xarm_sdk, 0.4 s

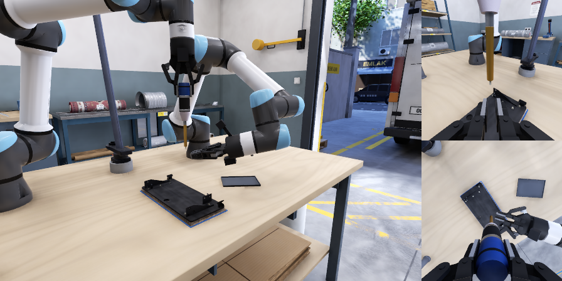R 428 56 371, 0 2 -100, 58 81 1, 35. L 460 86 158, -75 -62 -24, -64 77 0, 12. Camera 1067 -408 379, -72 66 -22, 67 74 0
right.set_servo_cartesian([427.6, 56.4, 370.7, 179.2, -0.4, 144.6])
right.set_gripper_position(351)
left.set_servo_cartesian([460.0, 85.9, 157.6, -179.8, -75.9, -140.5])
left.set_gripper_position(116)

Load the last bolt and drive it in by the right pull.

right.set_servo_cartesian([441.2, 59.7, 361.8, 179.2, -0.4, 147.9])
right.set_gripper_position(254)
left.set_servo_cartesian([469.5, 94.4, 165.6, -179.8, -75.9, -140.5])
left.set_gripper_position(478)
